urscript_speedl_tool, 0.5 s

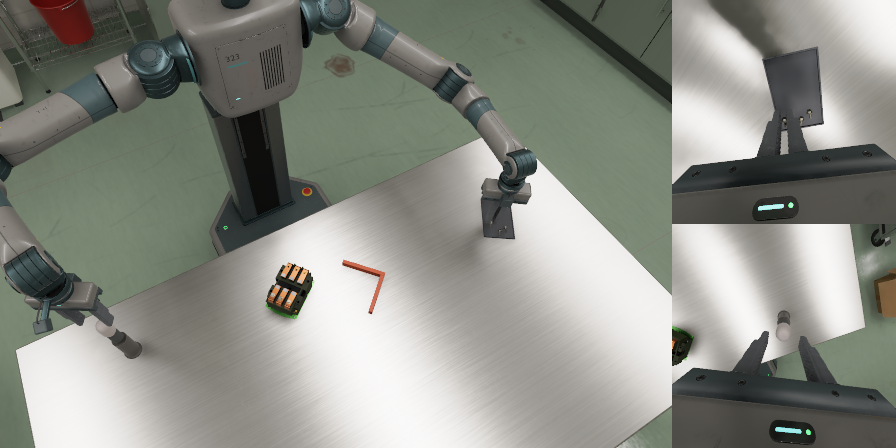R -555 1049 381, 0 100 1, -100 0 2, 56. L 491 1254 785, -1 100 -3, 99 0 -14, 11. Base. Camera 1293, 0 85 52, 100 0 0

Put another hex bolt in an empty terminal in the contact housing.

speedl(in_tool([0.000, 0.000, 0.000, 0.00, 0.00, 0.00]), a=5) # right
rq_move(143) # right
speedl(in_tool([-0.079, -0.180, -0.047, 0.39, 0.01, -0.56]), a=5) # left
rq_move(255) # left
set_base([0.000, 0.000, 0.000])
